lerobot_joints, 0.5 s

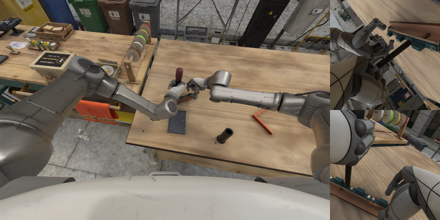R joints 46 52 -74 100 41 -34 55, 641 -156 37, -10 24 -97, 92 40 1, 21, tips 15 25 122, 17 77 123, 7 47 80, -11 43 71. L joints 70 21 -116 92 -24 -80 38, 663 -36 137, 93 36 -8, -35 93 12, 0, tips 24 -69 112, 22 -45 68, 6 -43 69, -11 -41 63. Torso joints 759. Base. Head 0 58. Camera 125 -2 683, 53 0 -85, 0 -100 0
{"right_j1.pos": 45.8, "right_j2.pos": 52.0, "right_j3.pos": -74.2, "right_j4.pos": 100.2, "right_j5.pos": 40.5, "right_j6.pos": -33.6, "right_j7.pos": 55.4, "right_grip.pos": 20, "right_thumb_x.pos": 15.5, "right_thumb_y.pos": 25.0, "right_thumb_z.pos": 122.3, "right_index_x.pos": 17.2, "right_index_y.pos": 76.6, "right_index_z.pos": 123.4, "right_middle_x.pos": 6.7, "right_middle_y.pos": 46.9, "right_middle_z.pos": 79.7, "right_ring_x.pos": -10.7, "right_ring_y.pos": 43.3, "right_ring_z.pos": 71.5, "left_j1.pos": 70.4, "left_j2.pos": 21.0, "left_j3.pos": -115.5, "left_j4.pos": 91.8, "left_j5.pos": -24.2, "left_j6.pos": -79.8, "left_j7.pos": 38.4, "left_grip.pos": 0, "left_thumb_x.pos": 23.5, "left_thumb_y.pos": -68.7, "left_thumb_z.pos": 112.3, "left_index_x.pos": 22.3, "left_index_y.pos": -45.3, "left_index_z.pos": 68.3, "left_middle_x.pos": 5.9, "left_middle_y.pos": -43.3, "left_middle_z.pos": 68.7, "left_ring_x.pos": -10.5, "left_ring_y.pos": -40.6, "left_ring_z.pos": 63.4, "t1.pos": 759.1, "forward.pos": 0.0, "left.pos": 0.0, "turn_left.pos": 0.0, "pan.pos": 0.0, "tilt.pos": 58.1}

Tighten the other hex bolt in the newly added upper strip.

{"right_j1.pos": 45.8, "right_j2.pos": 52.0, "right_j3.pos": -74.2, "right_j4.pos": 100.2, "right_j5.pos": 40.6, "right_j6.pos": -33.5, "right_j7.pos": 55.4, "right_grip.pos": 20, "right_thumb_x.pos": 15.4, "right_thumb_y.pos": 25.4, "right_thumb_z.pos": 122.4, "right_index_x.pos": 17.1, "right_index_y.pos": 76.2, "right_index_z.pos": 123.3, "right_middle_x.pos": 6.7, "right_middle_y.pos": 46.9, "right_middle_z.pos": 79.8, "right_ring_x.pos": -10.7, "right_ring_y.pos": 43.0, "right_ring_z.pos": 70.9, "left_j1.pos": 70.2, "left_j2.pos": 20.9, "left_j3.pos": -115.4, "left_j4.pos": 91.5, "left_j5.pos": -24.2, "left_j6.pos": -79.4, "left_j7.pos": 38.6, "left_grip.pos": 0, "left_thumb_x.pos": 24.4, "left_thumb_y.pos": -70.9, "left_thumb_z.pos": 110.8, "left_index_x.pos": 21.4, "left_index_y.pos": -45.3, "left_index_z.pos": 66.3, "left_middle_x.pos": 5.5, "left_middle_y.pos": -49.4, "left_middle_z.pos": 66.7, "left_ring_x.pos": -11.5, "left_ring_y.pos": -42.6, "left_ring_z.pos": 59.4, "t1.pos": 759.1, "forward.pos": 0.0, "left.pos": 0.1, "turn_left.pos": 0.0, "pan.pos": 0.0, "tilt.pos": 58.0}
